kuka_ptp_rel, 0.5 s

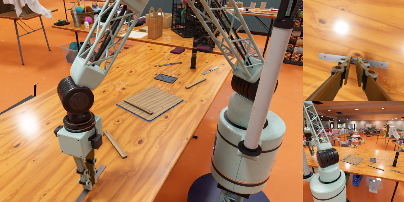R joints -56 37 107 0 36 47, 449 617 68, 1 0 -100, 15 -99 0, 17. Torso joints 5. Base. Camera -5 1043 728, 39 -77 -50, -89 -46 1

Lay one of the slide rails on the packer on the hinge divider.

PTP_REL {A1 7.64, A2 -1.76, A3 2.90, A4 0.54, A5 -1.06, A6 -18.24}
GRIP(0.0)
